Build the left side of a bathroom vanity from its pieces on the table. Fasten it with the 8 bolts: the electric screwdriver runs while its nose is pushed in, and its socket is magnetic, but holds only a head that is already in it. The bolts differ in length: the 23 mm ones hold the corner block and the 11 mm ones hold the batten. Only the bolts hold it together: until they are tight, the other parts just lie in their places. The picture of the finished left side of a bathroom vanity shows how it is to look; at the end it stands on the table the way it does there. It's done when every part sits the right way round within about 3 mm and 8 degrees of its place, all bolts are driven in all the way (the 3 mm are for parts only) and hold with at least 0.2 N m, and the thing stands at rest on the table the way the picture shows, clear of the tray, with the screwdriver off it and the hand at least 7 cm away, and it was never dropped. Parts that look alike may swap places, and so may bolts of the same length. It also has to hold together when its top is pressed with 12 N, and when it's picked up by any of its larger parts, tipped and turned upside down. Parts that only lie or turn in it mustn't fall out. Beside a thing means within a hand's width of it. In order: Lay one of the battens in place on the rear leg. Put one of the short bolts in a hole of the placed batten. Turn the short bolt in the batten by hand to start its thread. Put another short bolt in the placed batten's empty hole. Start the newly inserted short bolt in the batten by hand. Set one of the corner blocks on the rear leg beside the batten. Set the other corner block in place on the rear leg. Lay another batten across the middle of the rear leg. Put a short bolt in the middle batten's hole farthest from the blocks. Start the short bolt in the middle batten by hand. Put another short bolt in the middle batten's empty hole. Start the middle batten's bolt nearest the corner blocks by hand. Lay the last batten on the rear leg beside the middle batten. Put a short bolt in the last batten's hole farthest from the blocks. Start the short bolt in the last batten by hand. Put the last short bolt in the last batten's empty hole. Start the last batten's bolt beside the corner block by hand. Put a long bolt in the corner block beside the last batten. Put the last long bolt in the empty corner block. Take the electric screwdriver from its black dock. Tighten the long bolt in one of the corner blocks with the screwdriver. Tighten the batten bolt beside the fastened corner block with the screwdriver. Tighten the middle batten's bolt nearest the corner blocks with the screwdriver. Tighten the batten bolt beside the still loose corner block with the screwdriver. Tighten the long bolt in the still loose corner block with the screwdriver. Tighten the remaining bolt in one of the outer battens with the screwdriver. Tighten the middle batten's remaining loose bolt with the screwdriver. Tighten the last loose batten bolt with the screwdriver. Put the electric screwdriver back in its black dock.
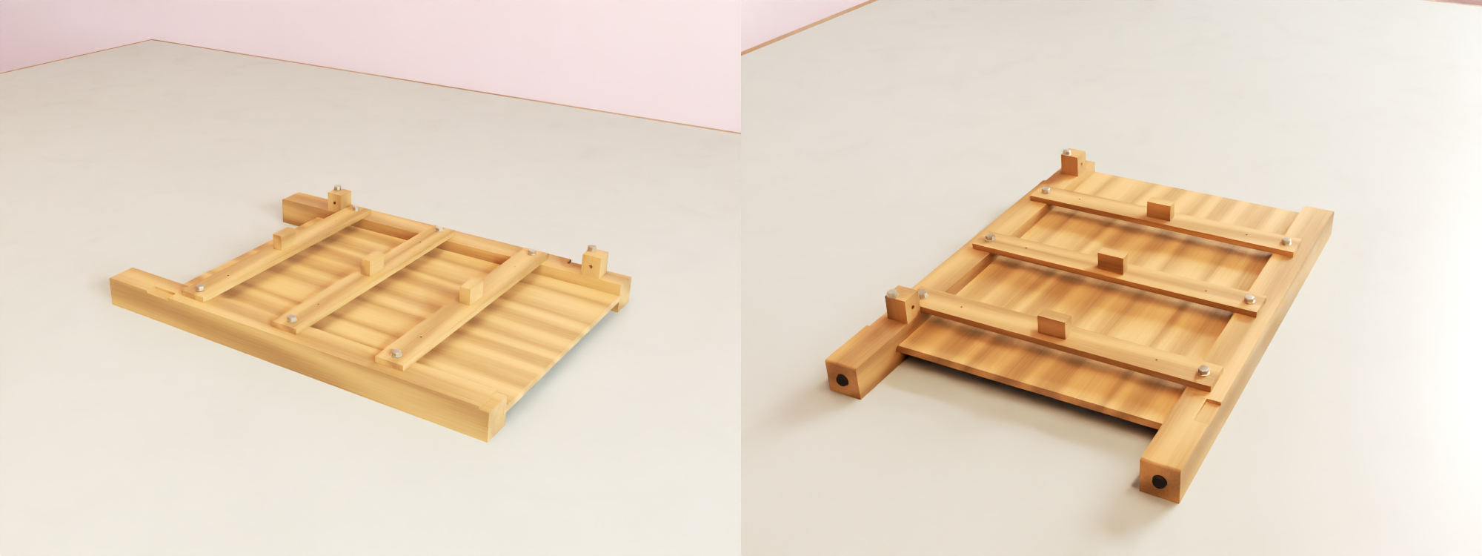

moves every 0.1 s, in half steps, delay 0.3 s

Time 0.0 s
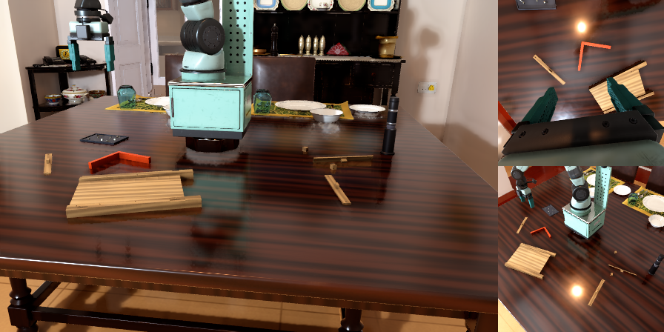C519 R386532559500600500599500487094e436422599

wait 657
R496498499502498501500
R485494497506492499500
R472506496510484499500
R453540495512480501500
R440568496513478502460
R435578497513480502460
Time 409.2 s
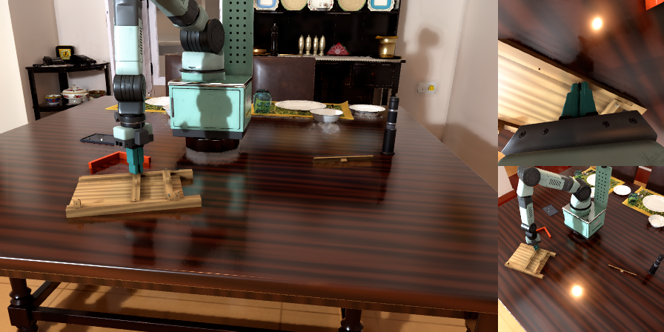C519 R421597522499600500563500577006e425461547

hold
hold
hold
hold
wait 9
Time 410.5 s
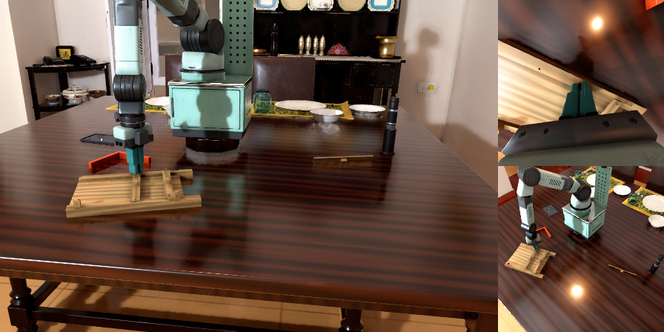C519 R421597522499600500563500577006e425461547

hold
hold
hold
hold
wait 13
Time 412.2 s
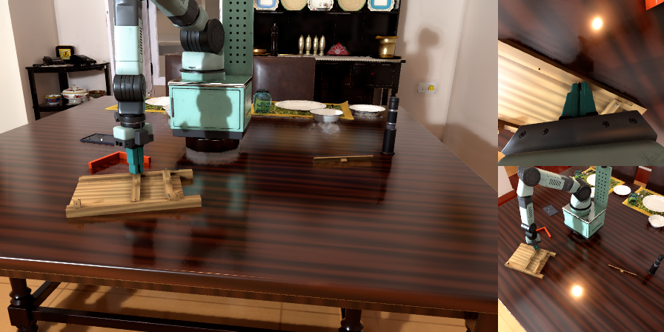C519 R421597522499600500563500577006e425461547

hold
hold
hold
hold
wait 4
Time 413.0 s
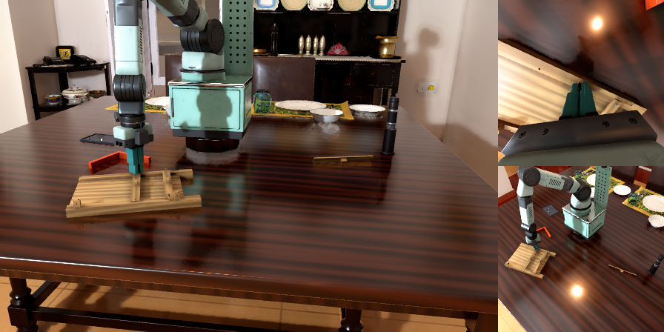C519 R421597522499600500563500577006e425461547

hold
hold
hold
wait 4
R500502500499500497500
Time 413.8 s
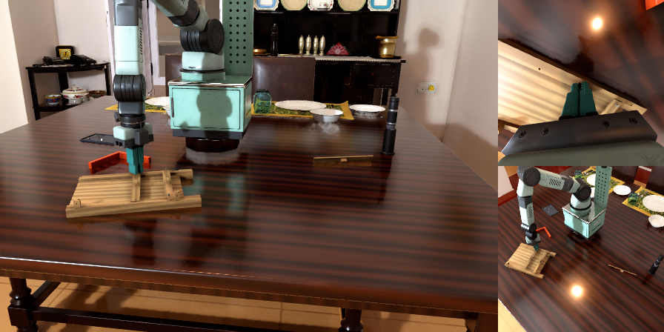C519 R421597522499600500563500577006e425461547

R500502500499494494500
R502504501501460496500
R502502501498424499500
R502502501498406499500
R502502501498404499500
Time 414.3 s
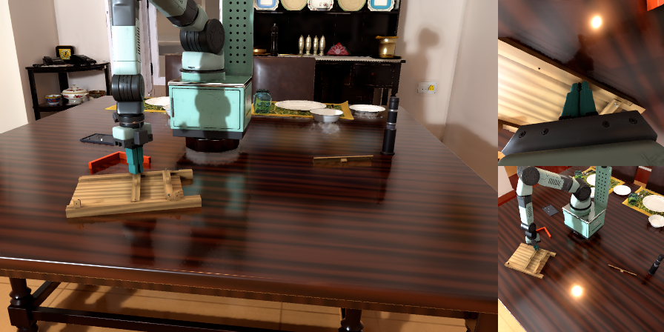C519 R421597522502600500554499584006e421461549

R502502501498402499500
R502502501498404499500
R502502501498404499500
R502502501498404499500
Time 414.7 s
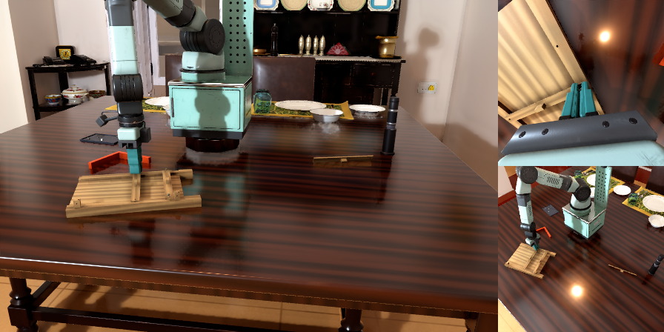C519 R421597522502600500487501599006e415462552

R502502501498404499500
R502502501498404499500
R502502501498404499500
R502502501498402499500
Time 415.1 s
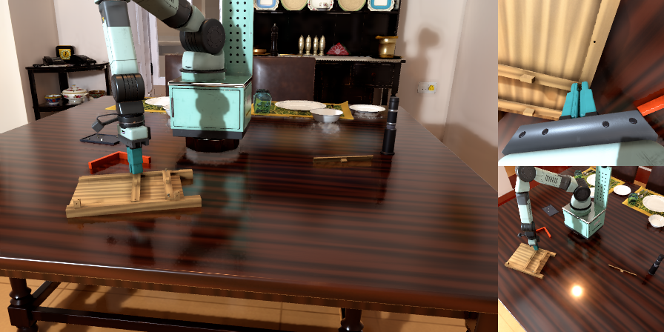C519 R421597522502600500425502566006e408465555

R500502500498408499500
R500502500500468500500
R500502500501544498500
R500502500501586498500
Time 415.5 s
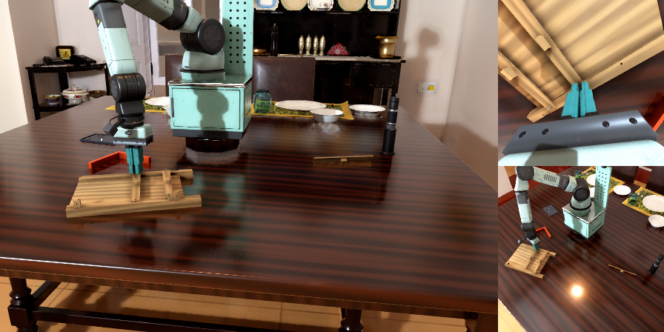C519 R421597522502600500400502502006e401468559

R500502500503598499500
R502502501502598501500
R502502501502598501500
R502500501503596499500
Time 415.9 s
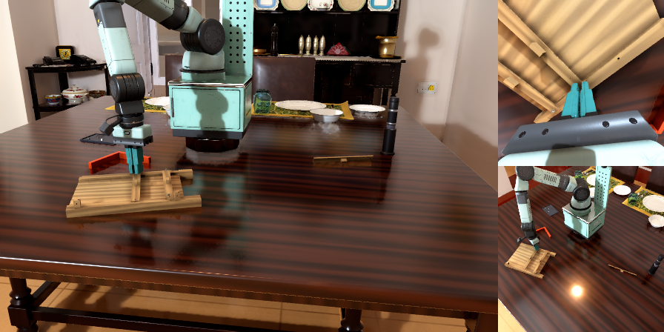C519 R421597522503600500417502555006e405466557

R502502501503598499500
R500502500503596499500
R500502500503596499500
R500500500503596499500
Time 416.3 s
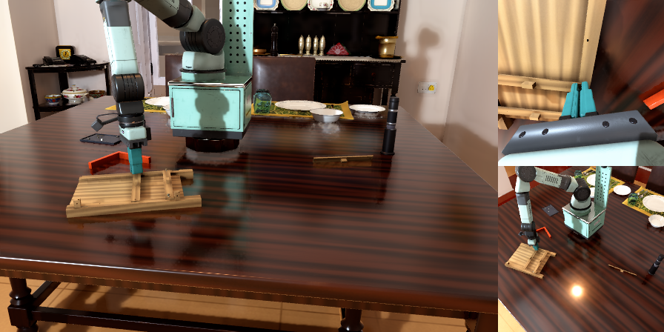C519 R421597522502600499465501594006e413463553

R500500500503596499500
R500502500504594501500
R500502500504596501500
R500502500502594501500
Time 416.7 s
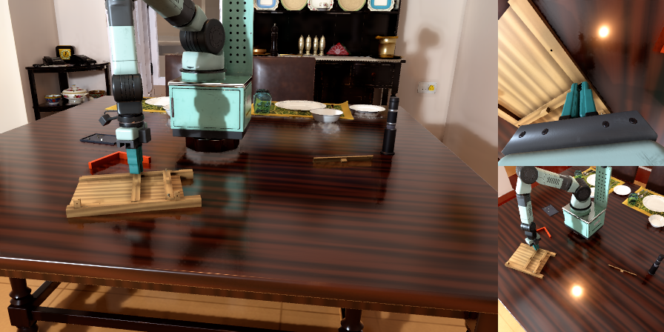C519 R421597522503600499535500594006e418461550

R500502500502596501500
R500502500502594501500
R498500499503594499500
R498500499501594498500
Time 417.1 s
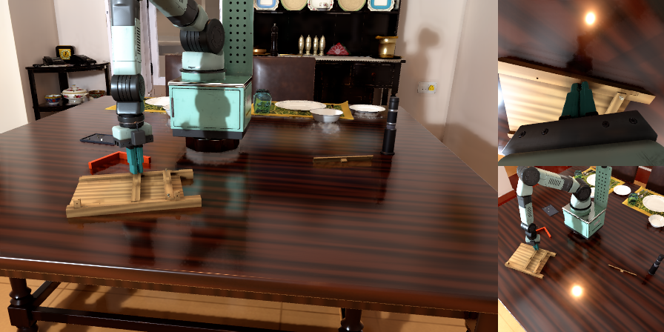C519 R421597523502600500592498539006e424461547

R498502499500594500500
R498502499502594501500
R498500499502596501500
R498500499502596501500
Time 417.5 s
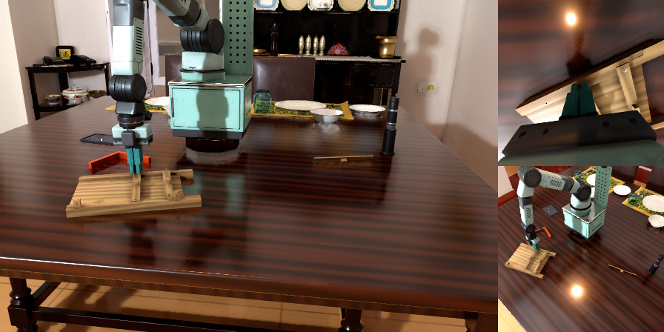C519 R421597523502600500595498470006e428460546

R498502499502594501500
R500502500503594499500
R498502499503596499500
R500500500502596501500
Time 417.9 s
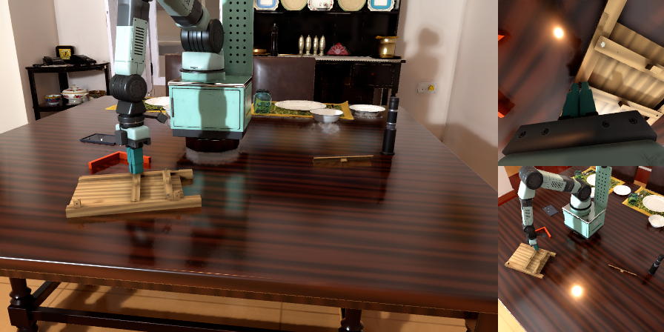C519 R421597522502600500552499415006e433461544

R500502500502594501500
R500502500502592501500
R499502502503596499500
R499502502503594499500
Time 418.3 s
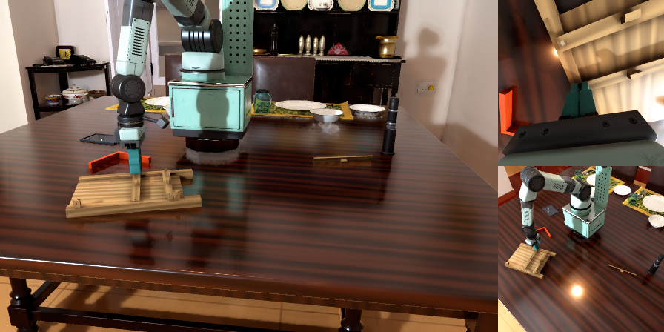C519 R421597522502600500493500400006e438461542

R499502502502596501500
R499500502503596502500
R499502502504592501500
R500502500503594499500
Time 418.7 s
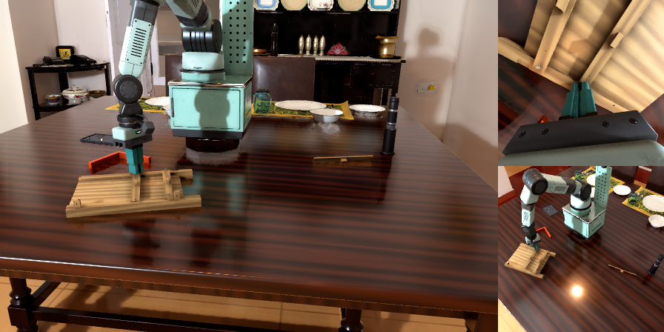C519 R421597522502600500428501430006e445462539

R502502501502596501500
R502502501502596501500
R502502501503594499500
R502500501503594499500
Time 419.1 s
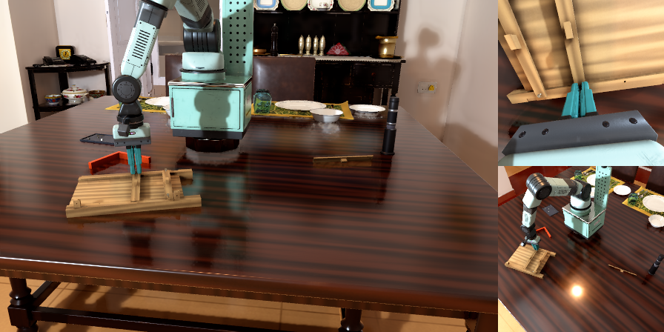C519 R421597522502600500400502494006e453465537

R502502501503594499500
R500502500503594499500
R500502500503576499500
R500502500502538501500
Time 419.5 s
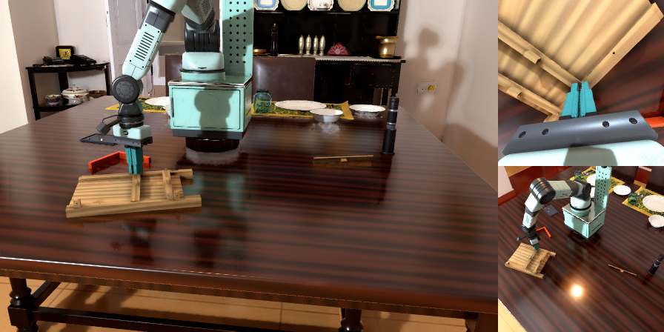C519 R421597522502600500420502560006e460468535

hold
hold
hold
hold
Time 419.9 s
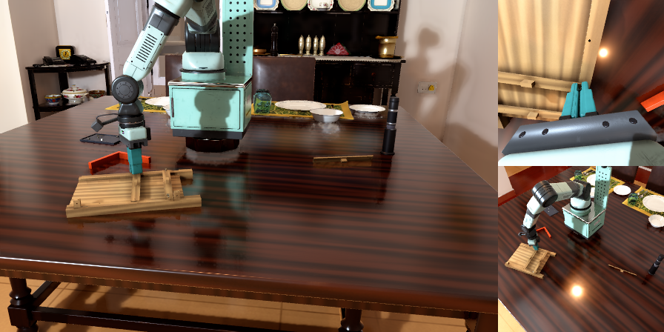C519 R421597522502600500446501584006e463470534

hold
R500502500500498500514
hold
hold
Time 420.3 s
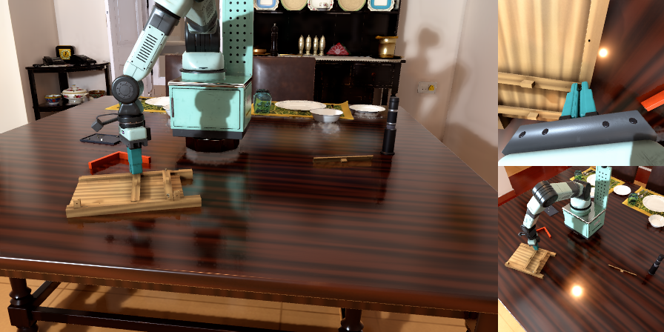C519 R421597522502600500446501584006e463470534

hold
R500500500500500500500
hold
hold
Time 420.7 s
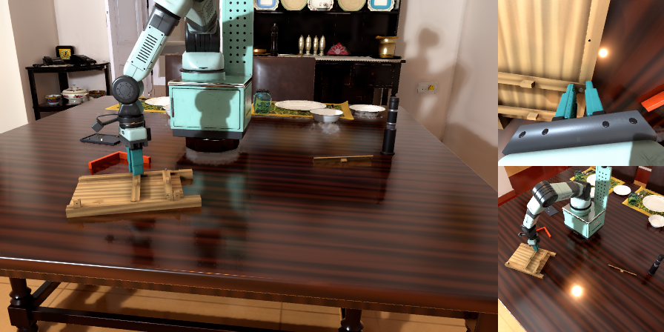C519 R421597522502600500446501584020e463470534

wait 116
R499492502
R496470507503496499500
R486450517510488499500
R464446539521476502500
R444454562528466502500
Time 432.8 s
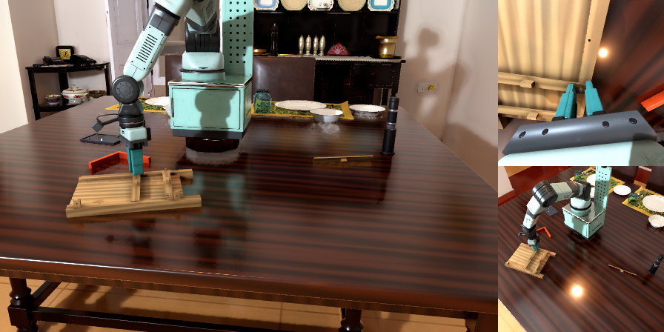C519 R421596523502600500446501584020e463468535

R434464574529466500500
R433474575526472498492
R434484576522476496500
R439490577519478496500
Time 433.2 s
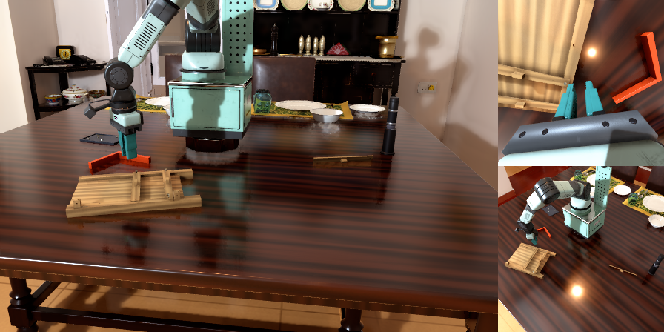C519 R412585532499599516431488571020e464466536

R440490583518478495500
R441490585516480494500
R444492588514482493500
R447496590514484493500
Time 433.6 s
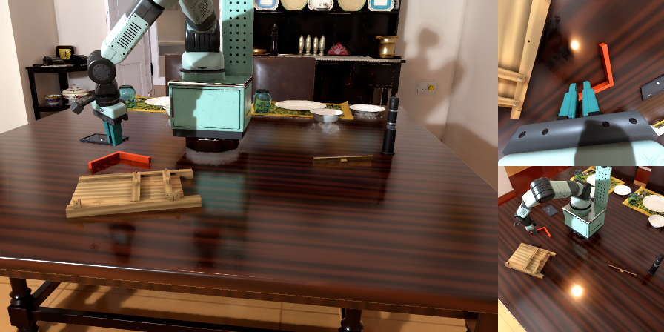C519 R398582549498595531419480555012e454467536

R448500588513484494500
R449500591513484494500
R454502594514484493500
R456504598513484492500
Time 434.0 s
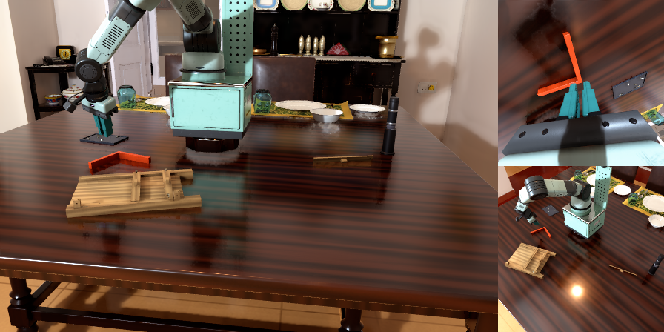C519 R386580568498591541411480541012e442469536

R459504598513486492500
R462506597514486490500
R465512599513484487500
R470516595512482486500
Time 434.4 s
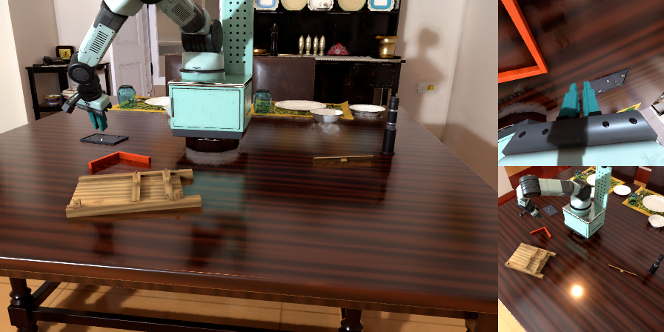C519 R374581591498587550405482527012e428472539

R470520595512482486500
R470526591513482484500
R476538575514484483500
R481544562510486485500
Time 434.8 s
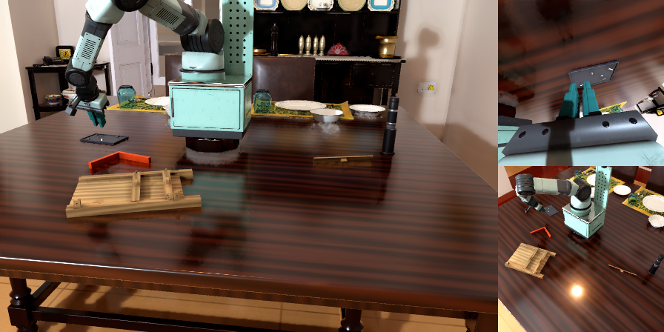C519 R368584610499582557402489515012e413478544

R489544534506490492500
R496536514502496497500
R499520502
hold
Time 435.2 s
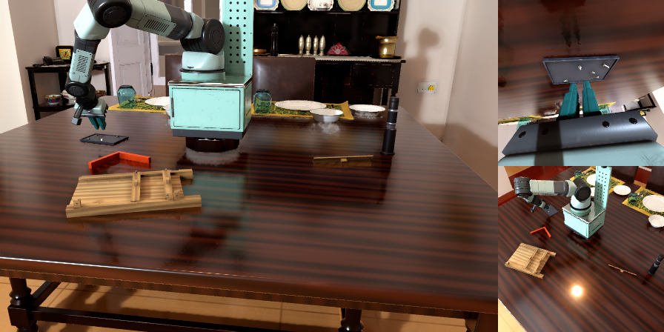C519 R363593625502577564400500503012e402489548

hold
hold
R500500500
hold
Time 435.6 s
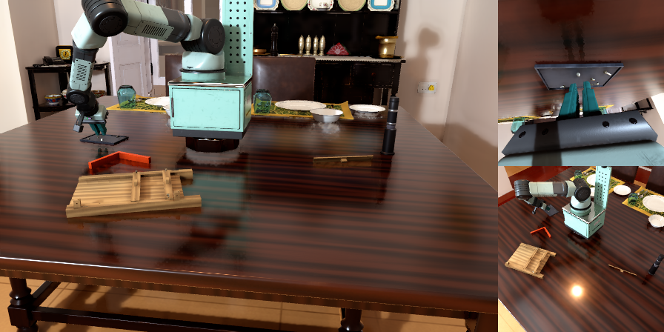C519 R363596625502577564400500503012e401492548

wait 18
R502504501
R502508501
R501510503
R499510502
R500510500
R501510498
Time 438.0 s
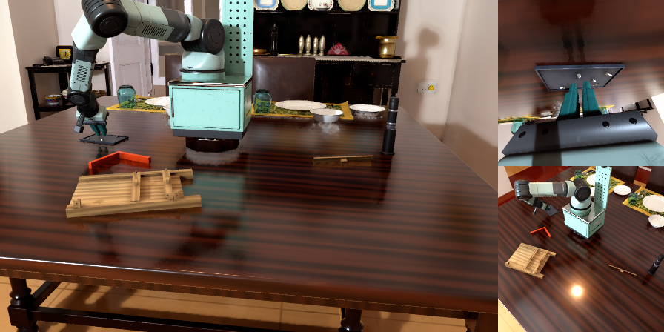C519 R363597626502577564400500503012e401493548

R500508500
R500506500
R500506500
R500506500
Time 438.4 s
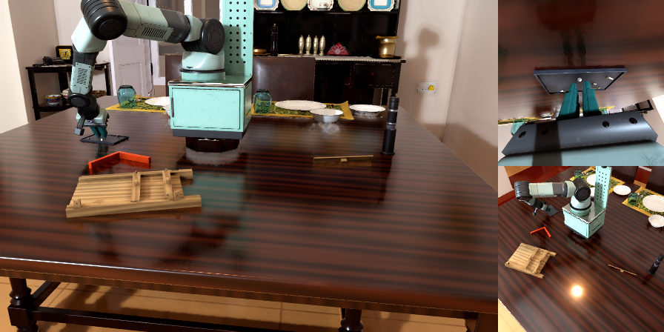C519 R363599626502577564400500503012e400494548

R500504500
R500504500
hold
R500502500
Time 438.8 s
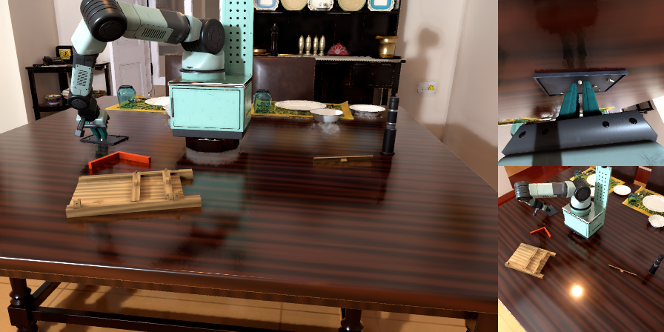C519 R363600626502577564400500503012e400495548

hold
R500502500
R500502500
R500502500
R500500500
hold
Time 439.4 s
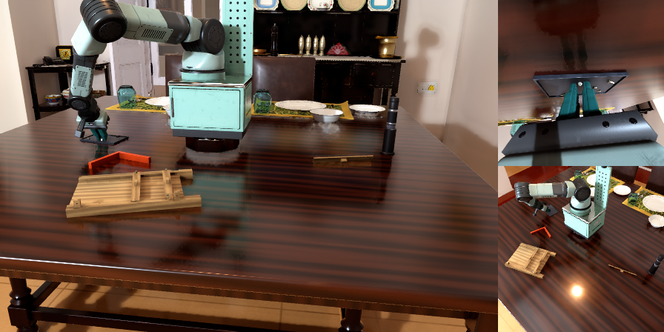C519 R363601626502577564400500503012e400496548

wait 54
R499502497500500500488
hold
hold
hold
hold
hold
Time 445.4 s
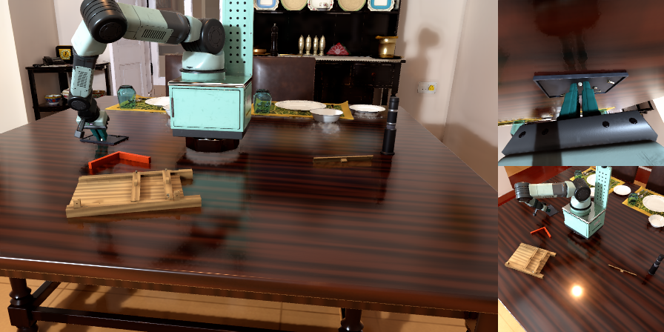C519 R363601626502577564400500503007e400496548

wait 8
R500492500
R501470498499498497500
R504448483497492491500
R511436455493484478500
R519440431491476470500
R526452414491472467500
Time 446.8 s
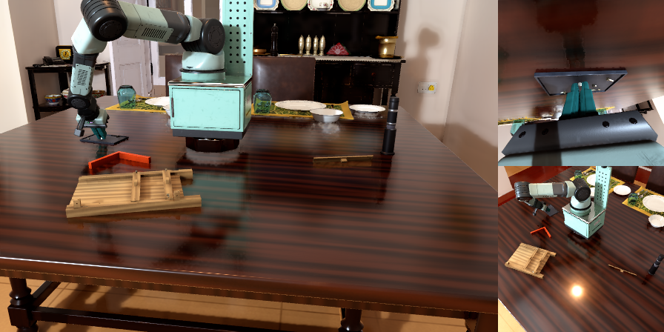C519 R363597625502577564400502501006e402490548

R532466406489474466500
R536476406488476471500
R539480401487476472500
R538482400488478475500
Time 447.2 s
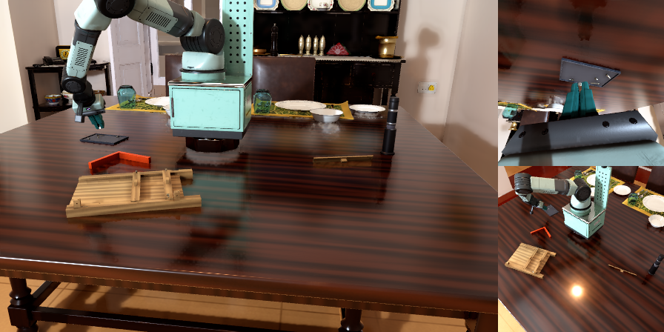C519 R368585610508580560404522483006e411476547

R535484401488480478500
R535490401488480478500
R537494397487480479500
R536494399487480479500
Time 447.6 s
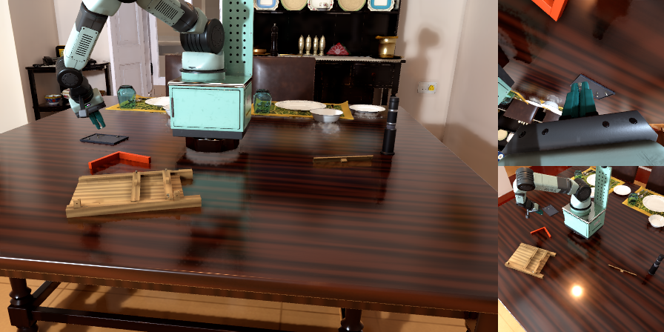C519 R376581588514583554414538464006e419468546

R536492399486480481500
R535492401486482481500
R536492404487482484500
R540494404487480484500
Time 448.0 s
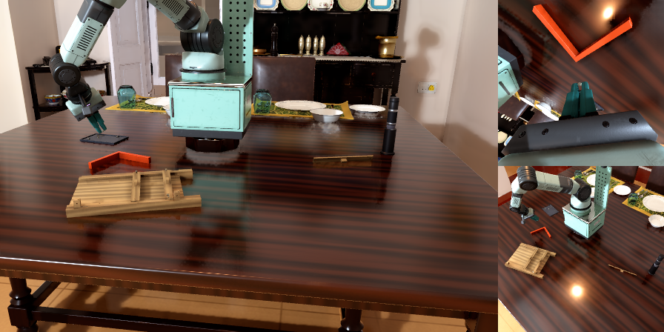C519 R385579564519585549430546446006e424465545

R545496400485480483500
R545498400485480483500
R543500404484480484500
R540502404482480483500
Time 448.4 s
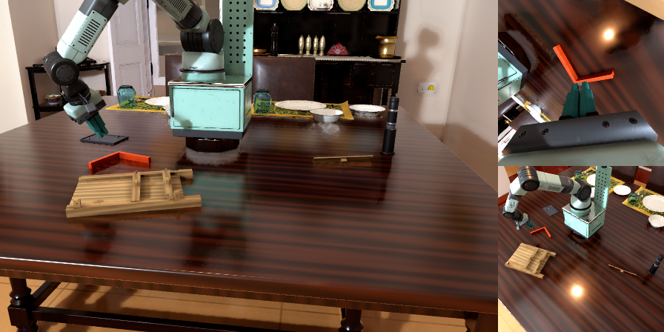C519 R393577546522587544443549434006e428465543

R539502406482478483500
R541504407481478485500
R542508408479478484500
R546512406478476483500
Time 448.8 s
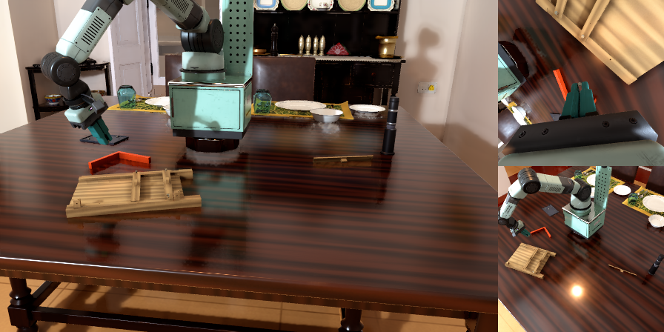C519 R403577522527589537462545419006e429468541

R547516404477474484500
R546518406474472485500
R546522410472470484500
R548526414468468483500
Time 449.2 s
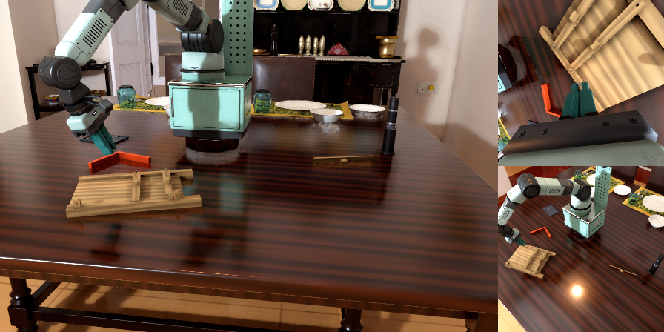C519 R412579504532590530480537409006e429475537

R548534421465466484500
R540542433464466486500
R528546454473474489500
R518544476484486494500
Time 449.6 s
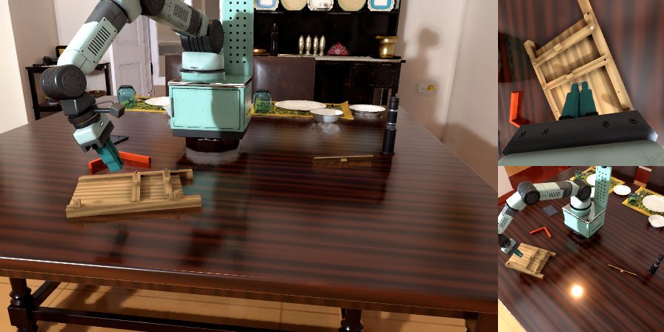C519 R422584485537591518507517402006e429485534

R510536492
hold
R500504500
hold
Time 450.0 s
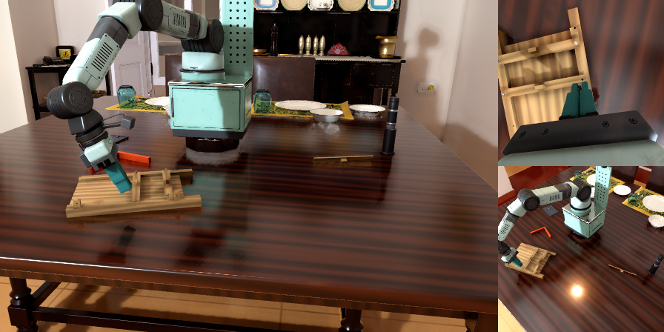C519 R428594477541591510523500403006e427493533

hold
hold
hold
hold
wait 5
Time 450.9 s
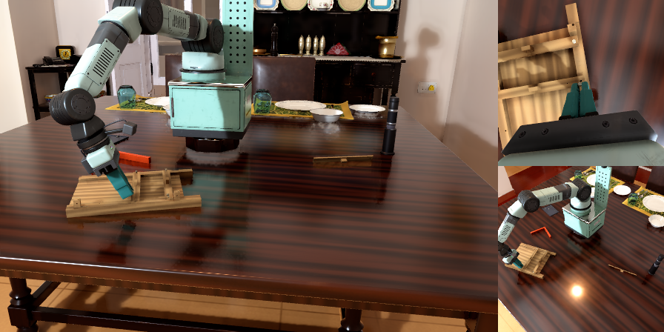C519 R428595477541591510523500403006e427493533

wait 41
R502500501
R504502501
R510504499
R510504499
R509504501
hold
hold
hold
